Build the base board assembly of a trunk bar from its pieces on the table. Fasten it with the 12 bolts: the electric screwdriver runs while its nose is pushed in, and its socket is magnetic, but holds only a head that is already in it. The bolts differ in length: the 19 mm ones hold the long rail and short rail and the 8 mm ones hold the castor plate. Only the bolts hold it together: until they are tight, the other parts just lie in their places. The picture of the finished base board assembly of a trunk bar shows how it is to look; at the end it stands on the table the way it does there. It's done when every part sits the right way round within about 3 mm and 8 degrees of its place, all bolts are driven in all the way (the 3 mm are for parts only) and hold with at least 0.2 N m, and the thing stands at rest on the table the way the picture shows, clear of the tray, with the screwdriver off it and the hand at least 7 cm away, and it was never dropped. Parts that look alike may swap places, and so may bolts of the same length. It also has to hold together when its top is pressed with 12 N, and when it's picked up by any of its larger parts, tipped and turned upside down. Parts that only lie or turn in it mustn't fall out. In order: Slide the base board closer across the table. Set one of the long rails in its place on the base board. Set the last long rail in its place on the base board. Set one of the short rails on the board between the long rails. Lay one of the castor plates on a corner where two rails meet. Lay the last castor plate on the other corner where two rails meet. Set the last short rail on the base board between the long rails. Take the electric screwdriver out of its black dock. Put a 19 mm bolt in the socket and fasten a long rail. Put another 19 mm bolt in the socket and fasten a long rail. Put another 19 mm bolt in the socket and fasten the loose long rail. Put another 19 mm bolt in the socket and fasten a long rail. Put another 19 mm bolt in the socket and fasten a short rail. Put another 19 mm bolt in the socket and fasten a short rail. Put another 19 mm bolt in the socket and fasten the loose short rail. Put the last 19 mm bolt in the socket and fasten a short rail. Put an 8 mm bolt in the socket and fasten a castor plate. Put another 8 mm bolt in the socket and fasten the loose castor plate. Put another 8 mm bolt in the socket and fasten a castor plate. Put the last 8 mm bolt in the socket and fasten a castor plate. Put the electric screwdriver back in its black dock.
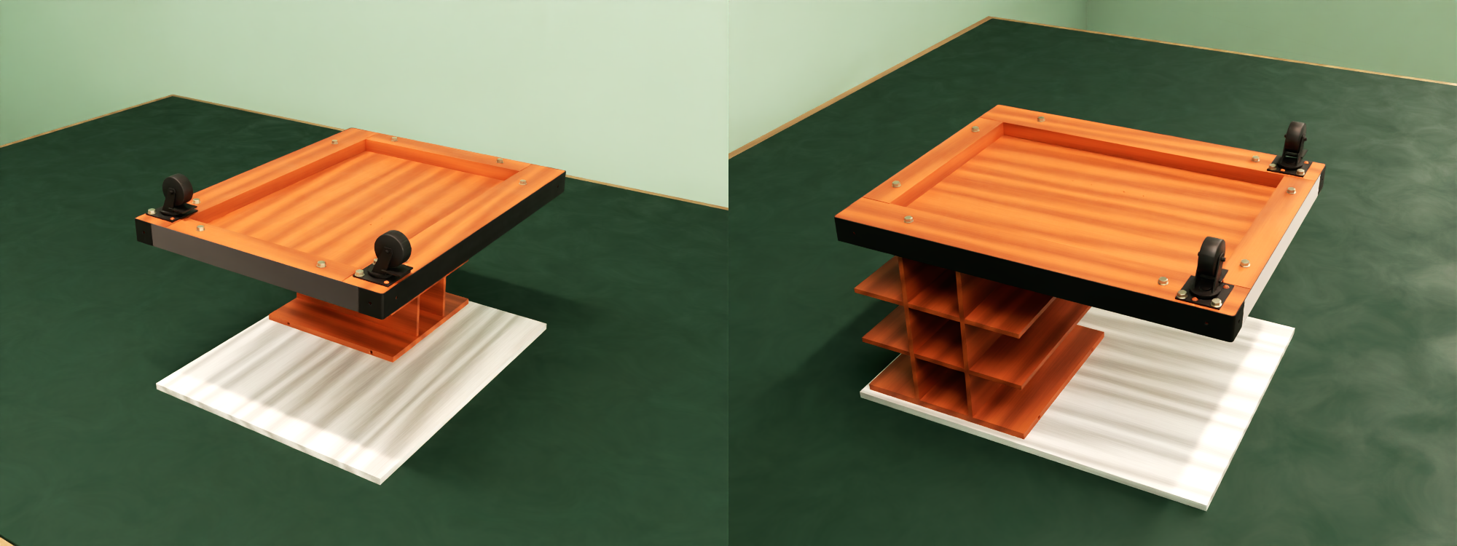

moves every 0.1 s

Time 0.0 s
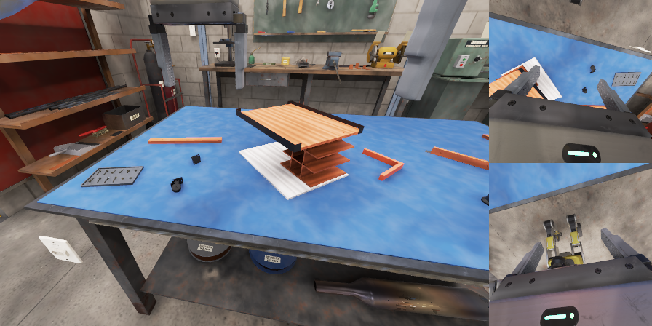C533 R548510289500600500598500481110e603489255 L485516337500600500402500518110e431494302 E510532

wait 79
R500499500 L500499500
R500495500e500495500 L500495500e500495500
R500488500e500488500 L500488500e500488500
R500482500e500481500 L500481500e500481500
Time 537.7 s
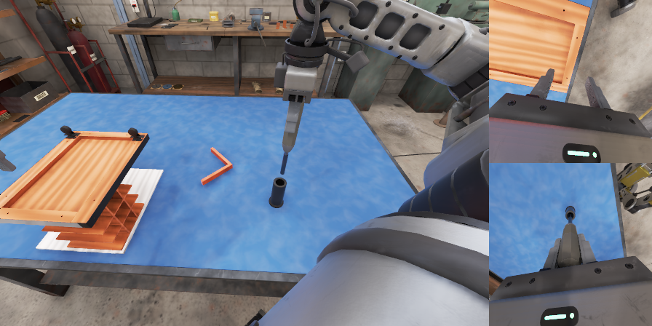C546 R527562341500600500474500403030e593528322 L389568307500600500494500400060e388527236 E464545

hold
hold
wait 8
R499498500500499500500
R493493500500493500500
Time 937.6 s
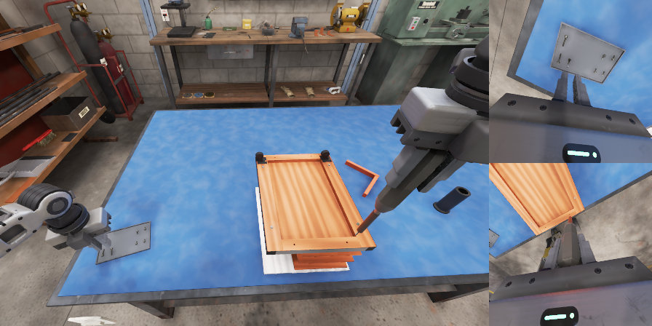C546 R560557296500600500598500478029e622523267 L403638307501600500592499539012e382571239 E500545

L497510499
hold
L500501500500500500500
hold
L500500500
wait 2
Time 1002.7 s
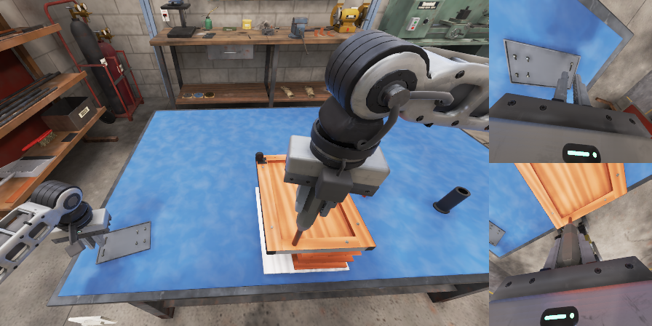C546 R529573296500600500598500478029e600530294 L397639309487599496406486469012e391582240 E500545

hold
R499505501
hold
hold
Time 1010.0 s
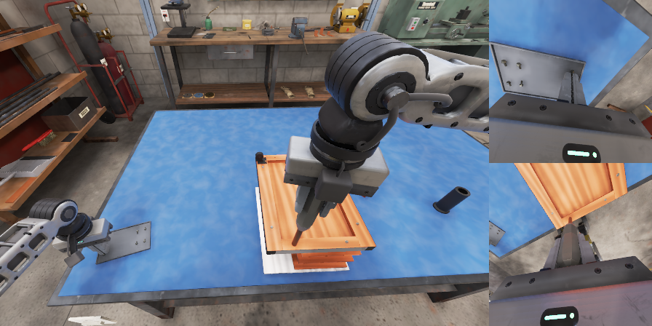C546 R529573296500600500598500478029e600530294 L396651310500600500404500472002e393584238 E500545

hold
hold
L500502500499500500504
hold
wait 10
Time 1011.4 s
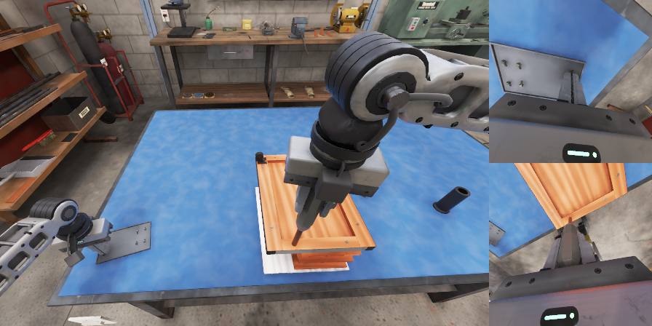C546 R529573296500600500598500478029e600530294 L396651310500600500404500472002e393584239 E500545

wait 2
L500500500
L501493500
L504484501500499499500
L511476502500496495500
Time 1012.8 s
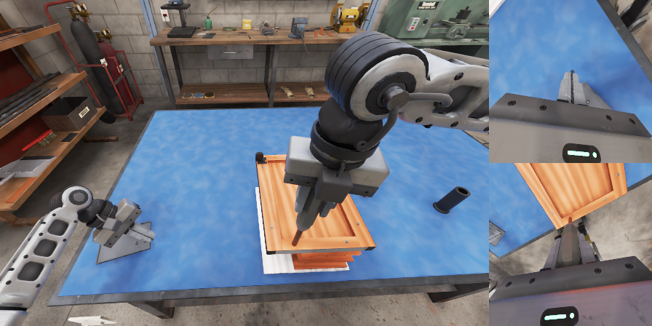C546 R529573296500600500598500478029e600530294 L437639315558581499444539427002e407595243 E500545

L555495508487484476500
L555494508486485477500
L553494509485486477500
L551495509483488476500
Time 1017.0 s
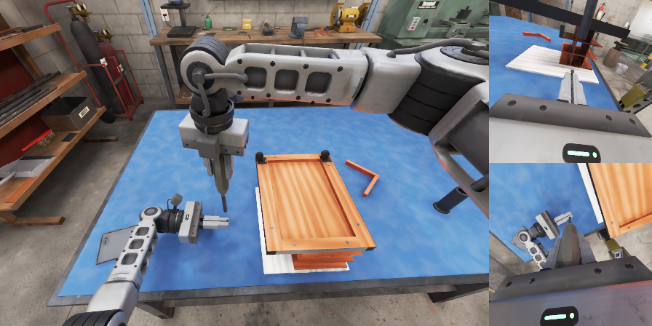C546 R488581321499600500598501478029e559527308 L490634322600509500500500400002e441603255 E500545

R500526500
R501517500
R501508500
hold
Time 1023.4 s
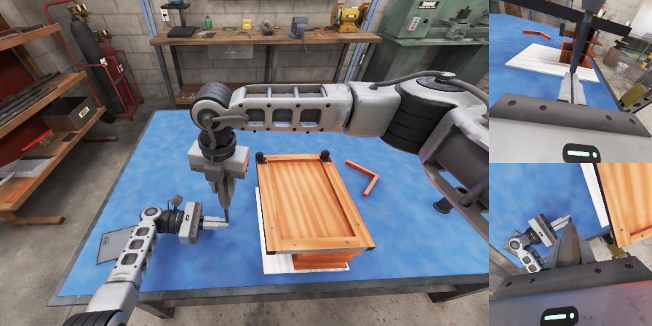C546 R489594321499600500598501478029e560535308 L490635322599510500500499400002e441603255 E500545

hold
L500497500500500499504
R500500500
R499497500
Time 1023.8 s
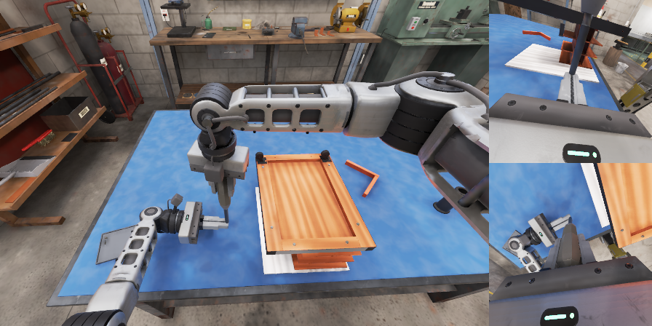C546 R489595321499600500598501478029e560535308 L489635322599510499499500400003e441603255 E500545

R500497500
L500498500500500499500
L500499500500500499504
hold
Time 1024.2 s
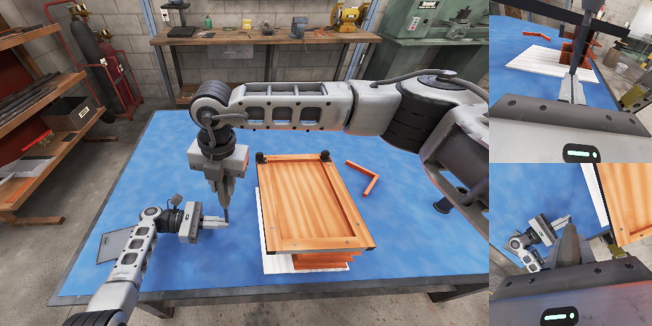C546 R489593321499600500598501478029e560534308 L490634322600509499500500400001e441603255 E500545

hold
hold
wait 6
L500499500500500500514
L500499500500500500510
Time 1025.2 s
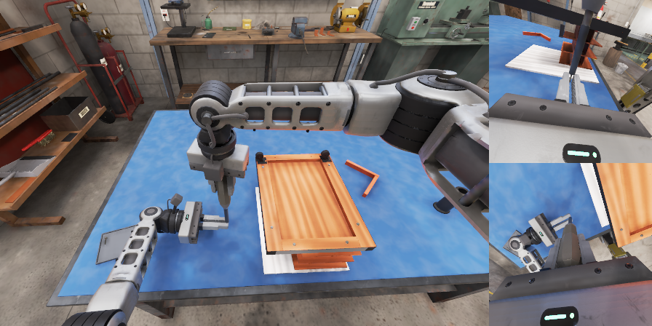C546 R489594321499600500598501478029e560535308 L490634322600510500500500400007e441603255 E500545

hold
hold
hold
hold
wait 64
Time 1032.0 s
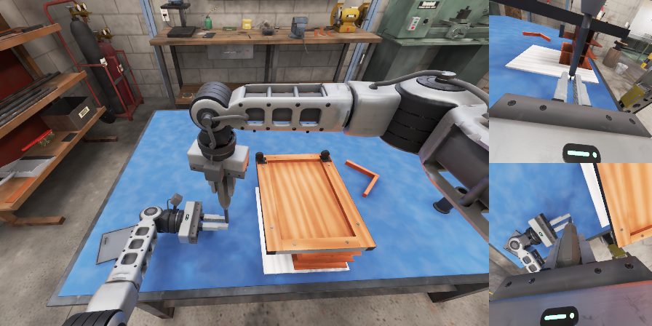C546 R489594321499600500598501478029e560535308 L490634322600509500500500400012e441603255 E500545

R500497500 L498500500
R500490500 L490500500501500500500
R500482500 L480499500505501501500
R500475500 L469498499513502505500
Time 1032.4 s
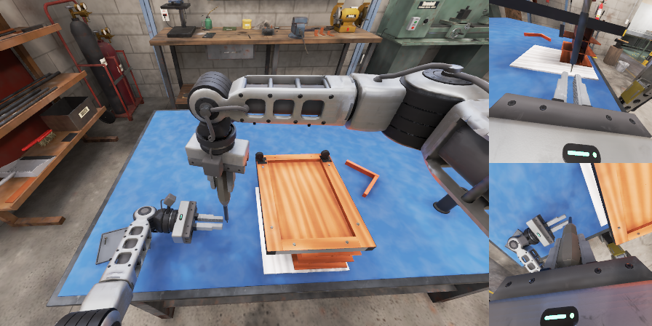C546 R489589321499600500598501478029e560533308 L484634322599511499499505400012e439603255 E500545

R501468500 L465499498522504509500
R500458500 L467500497529506511500
R500452500 L473501498533508512500
R500448501 L477502498535510512500
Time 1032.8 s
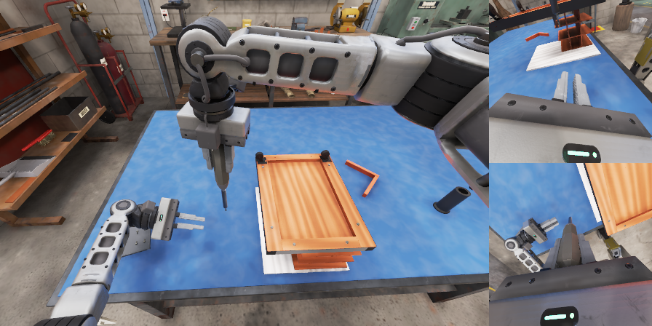C546 R489574321499600500598501478029e560525308 L472634321597525499488540409012e430602253 E500545

R504450503 L478502498534512513500
R513458509 L478501498534513513500
R524470516 L477502498533515513500
R534485523 L477502497532517512500
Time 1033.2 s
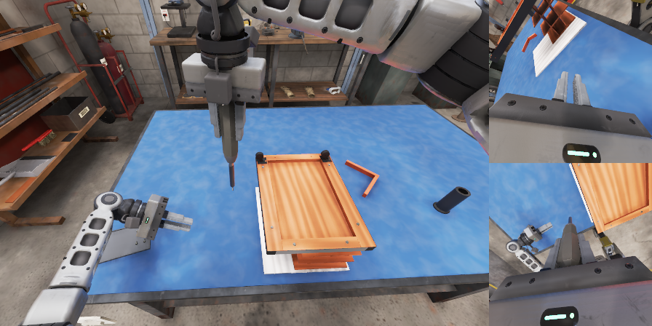C546 R496555326499600500598501478029e563516306 L461635321589546498459576450012e423601251 E500545

R540495527 L477501497531518512500
R542500528 L477501497530519512500
R542501527 L476500498530521513500
R542501527 L475500499529523513500
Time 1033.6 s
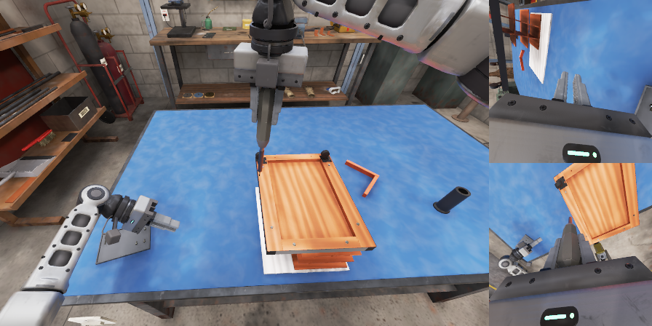C546 R514556338499600500598501478029e575517304 L451635319578563497437578501012e415598249 E500545

R542501528 L474500499527524512500
R541500530 L475500499526525512500
R540500531 L476500499525526512500
R540501529 L476500498523528512500
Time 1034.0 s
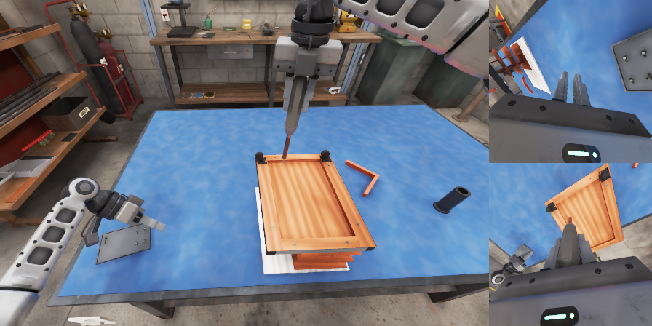C546 R532556350499600500598501478029e582519302 L440635319564576497436556552012e407594248 E500545

R540501528 L476500498522529512500
R542499528 L476500499521530512500
R541498527 L475500498519531512500
R536499524 L475499499518532512500
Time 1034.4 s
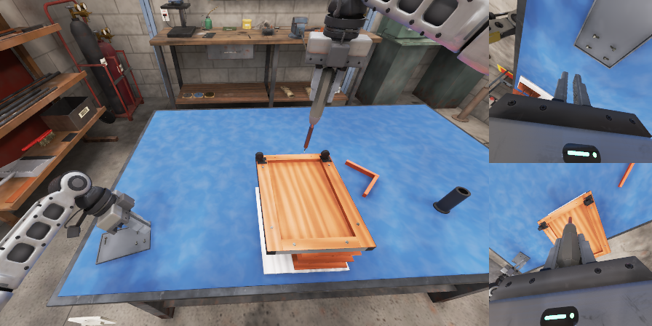C546 R549557362499600500598501478029e585519301 L429635318548588496461525589012e399589248 E500545

R528501520 L475499499516532512500
R518501514 L475500498514533511500
R510500509 L475500498513534511500e487489499
R504499504 L475500498512535512500
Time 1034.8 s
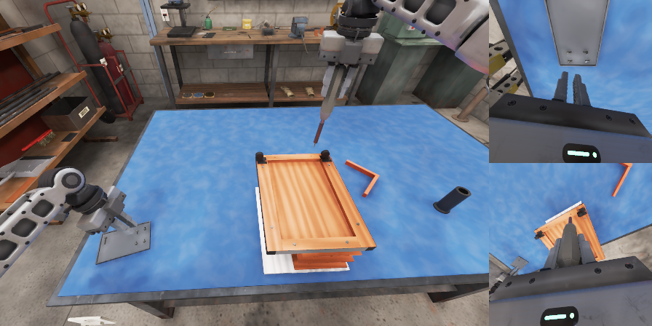C546 R556557367499600500598501478029e583519302 L420635318533594496500504600012e393583248 E500545

R501498501 L475500497510535512500
L475499498508536512500
L475498498506536511500
L475498498504536511500
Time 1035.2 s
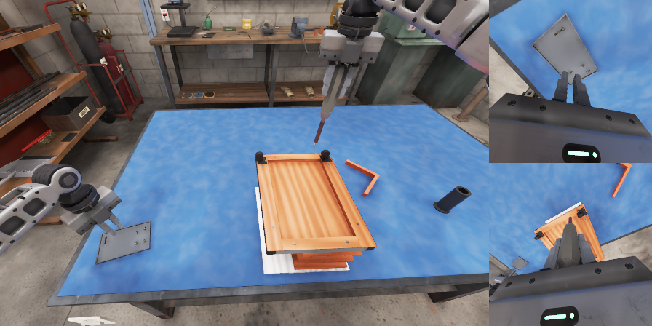C546 R557557367500600501598501478029e583519302 L408634317511599496557497582012e387577249 E500545

L475499496503536512500
L475499497502536512500
L476500497500535511500
L480506497498529509500
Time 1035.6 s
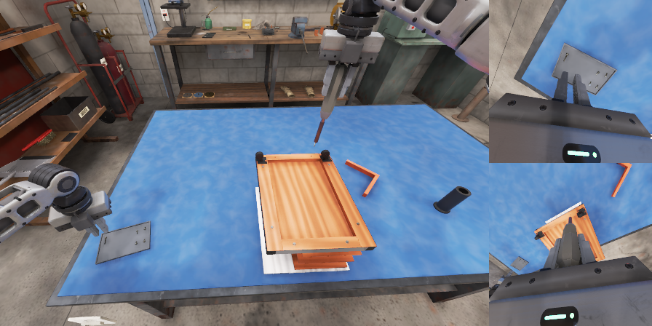C546 R557557367500600501598501478029e583519302 L398634316492600496590509543012e383570249 E500545

L486512498498521507500
L492513499499512504500
L497511500
L499506500
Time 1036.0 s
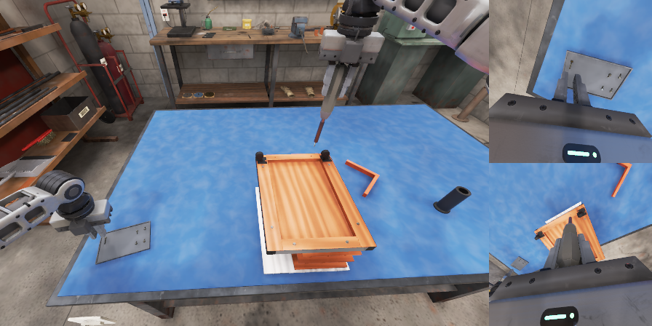C546 R557557367500600501598501478029e583519302 L395639316487599496595514529012e383570249 E500545

L500502500500500500500
hold
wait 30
R500501499
R500508499
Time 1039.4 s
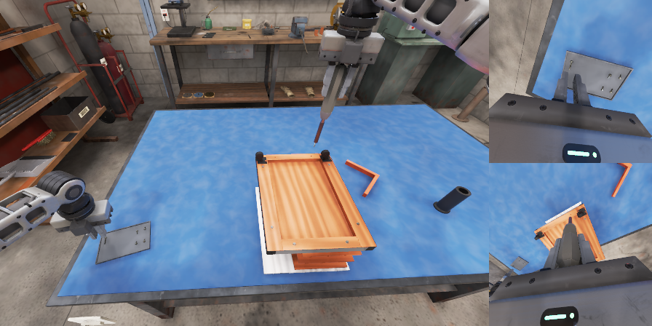C546 R557557367500600501598501478029e583519302 L395639316487599496595514529012e383570249 E500545

R500513499
R499515499
R499513499
R500510500
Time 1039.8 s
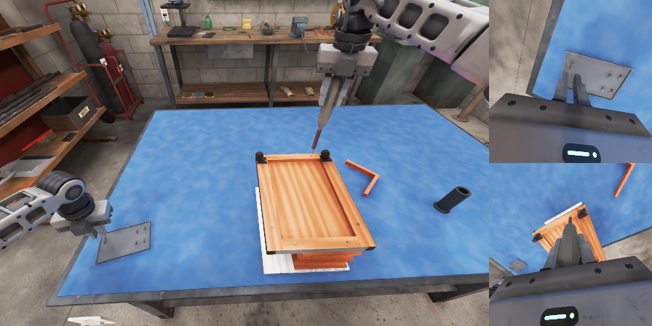C546 R556564367500600501598501478029e585522302 L395639316487599496595514529012e383570249 E500545

R501508500
R501507500
R500506501
R499504501
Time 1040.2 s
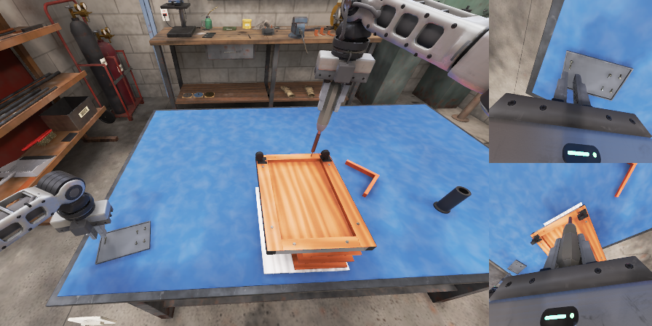C546 R557567367500600501598501478029e585524302 L395639316487599496595514529012e383570249 E500545

R499504500
R500504499
hold
R500500499
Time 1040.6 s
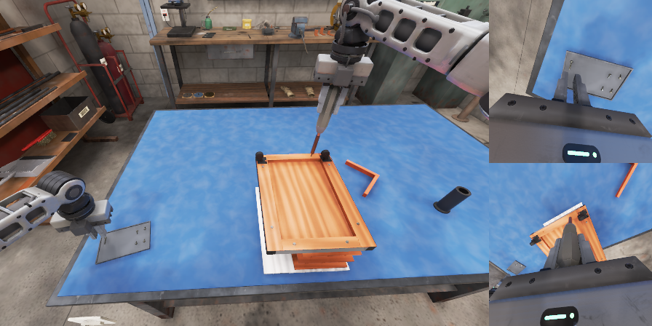C546 R557569367500600501598501478029e585525302 L395639316487599496595514529012e383570249 E500545

hold
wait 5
R500500500
R500502500
R500505500
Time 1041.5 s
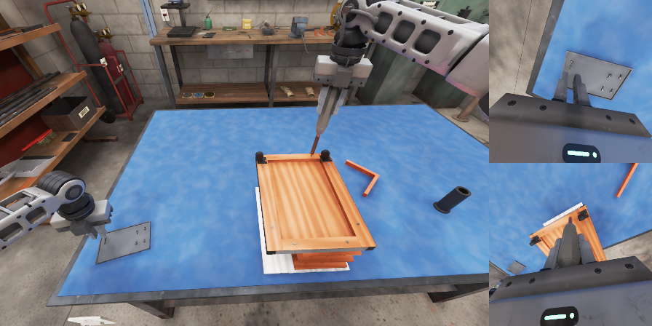C546 R557570367500600501598501478029e586525302 L395639316487599496595514529012e383570249 E500545

R500506499
R500506500
R500507500
hold
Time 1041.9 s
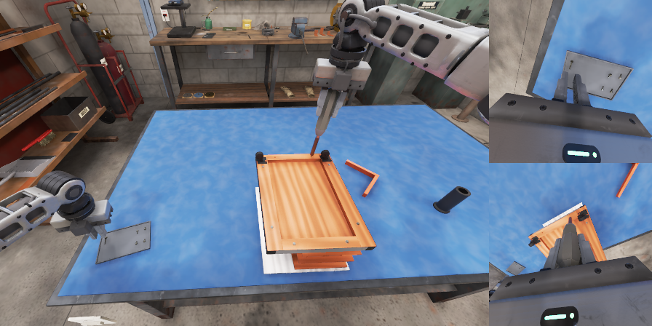C546 R557571367500600501598500478029e586526302 L395639316487599496595514529012e383570250 E500545

R500506500
R500506500 L500500500
R500507500
hold
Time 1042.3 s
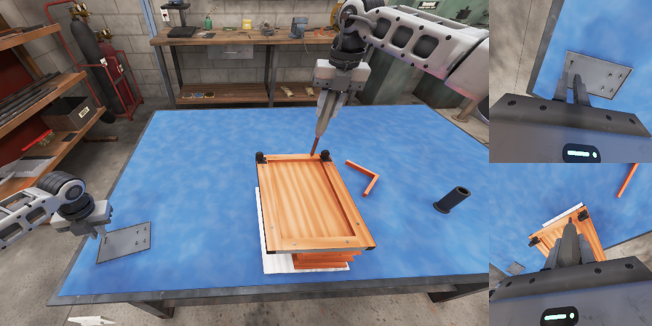C546 R557571367500600501598500478029e586526302 L395639316487599496595513529012e383570250 E500545

R500507501
R500507501
hold
R500507500
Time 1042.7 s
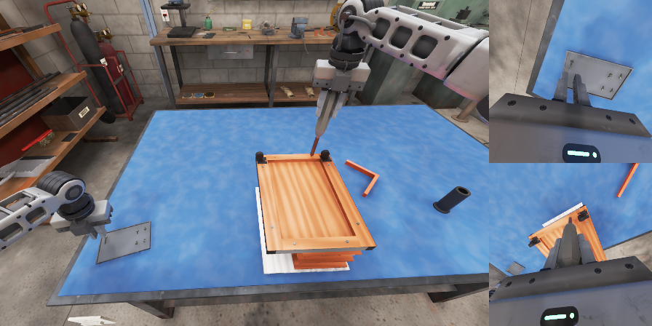C546 R557571367500600501598500478029e586526302 L395639316487599496595513529012e383570250 E500545

hold
hold
hold
R500508500
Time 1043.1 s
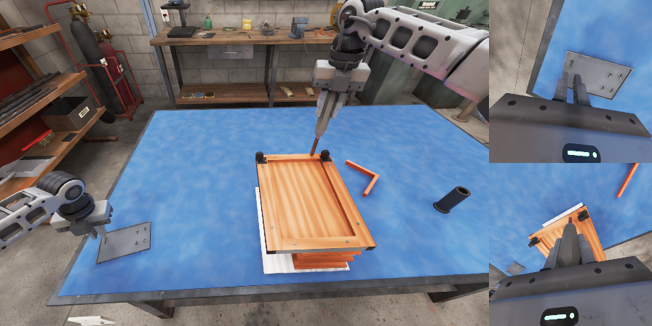C546 R557571367500600501598500478029e586526302 L395639316487599496595514529012e383570250 E500545

hold
hold
R500508501
hold
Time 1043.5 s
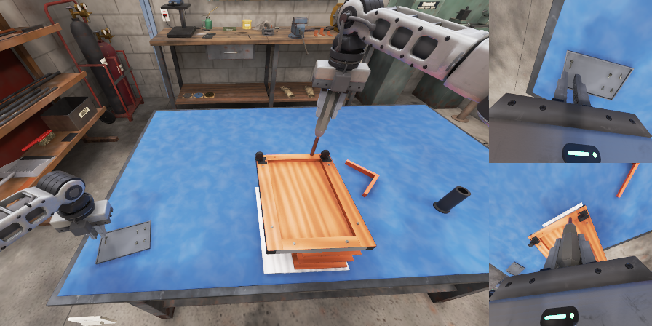C546 R557571367500600501598500478029e586526302 L395639316487599496595514529012e383570250 E500545

hold
R500509500
hold
hold
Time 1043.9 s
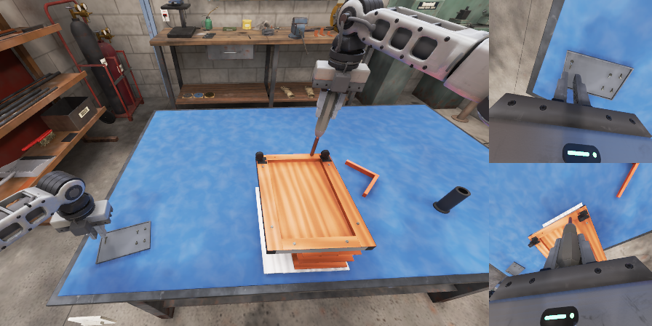C546 R557572367500600501598500478029e586526302 L395639316487599496595513529012e383570250 E500545

hold
hold
hold
hold
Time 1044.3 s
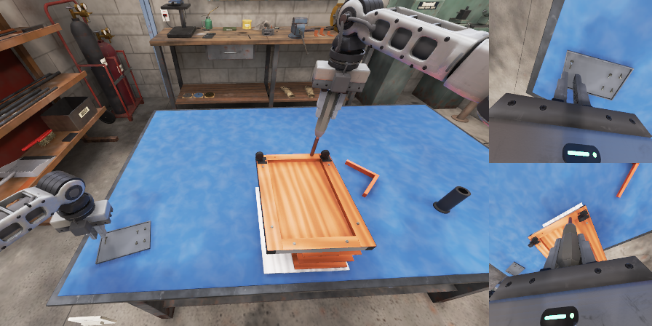C546 R557572367500600501598500478029e586526302 L395639316487599496595513529012e383570250 E500545

hold
hold
hold
hold
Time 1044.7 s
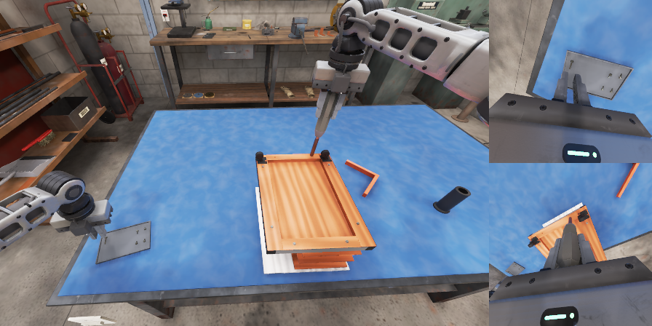C546 R557572367500600501598500478029e586526302 L395639316487599496595513529012e383570250 E500545

hold
hold
hold
hold
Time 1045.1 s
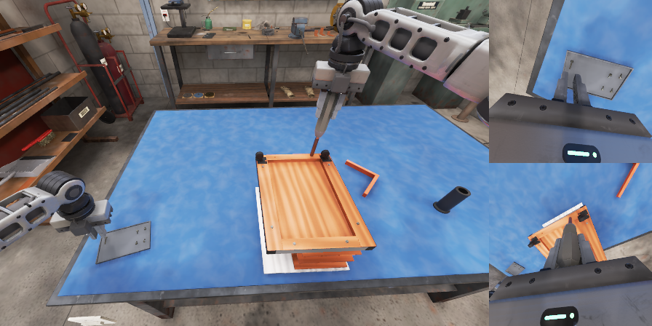C546 R557572367500600501598500478029e586526302 L395639316487599496595514529012e383570250 E500545

hold
hold
hold
hold
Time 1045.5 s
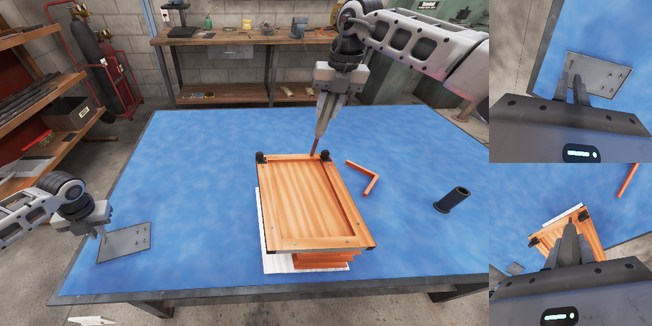C546 R557572367500600501598500478029e586526302 L395639316487599496595514529012e383570250 E500545

R500508500
hold
hold
hold
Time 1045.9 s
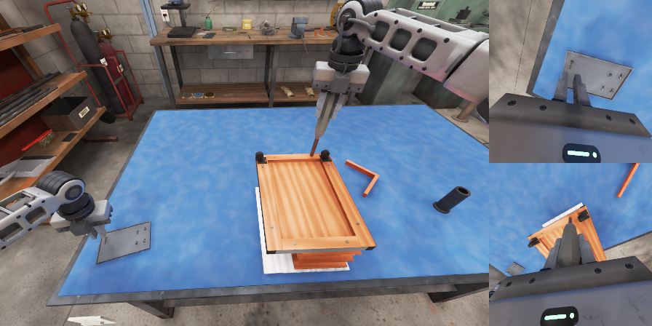C546 R557572367500600501598500478029e586526302 L395639316487599496595514529012e383570250 E500545

hold
hold
hold
hold
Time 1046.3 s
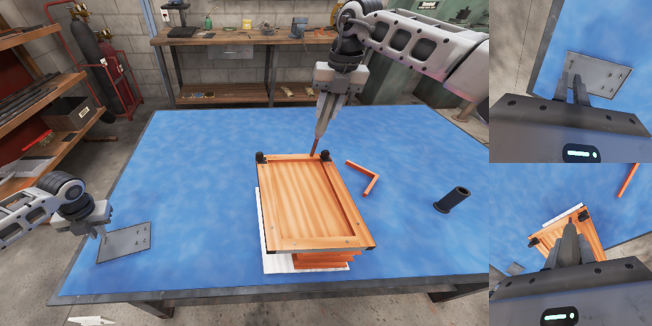C546 R557572367500600501598500478029e586527302 L395639316487599496595514529012e383570250 E500545

hold
hold
R500508501
hold
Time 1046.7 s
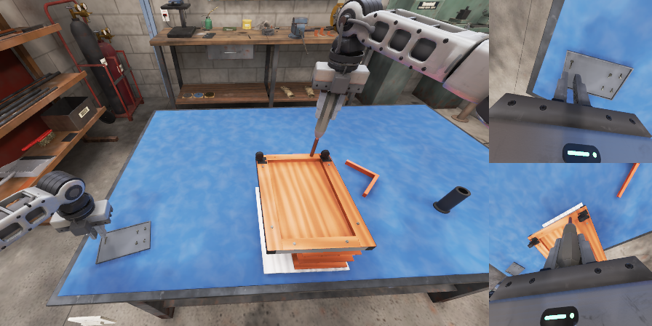C546 R557572367500600501598500478029e586527302 L395639316487599496595514529012e383570250 E500545

hold
R500507500
hold
R500508500
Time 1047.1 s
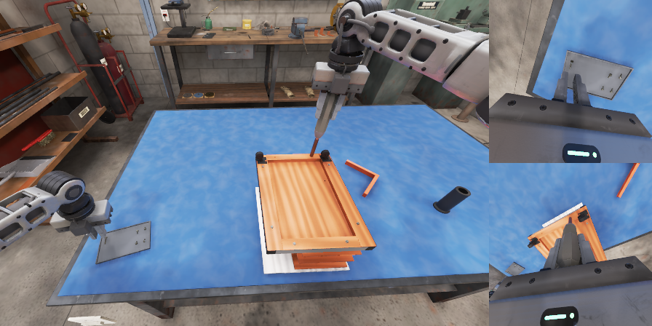C546 R557573367500600501598500478029e586527302 L395639316487599496595514529012e383570250 E500545

hold
hold
hold
hold
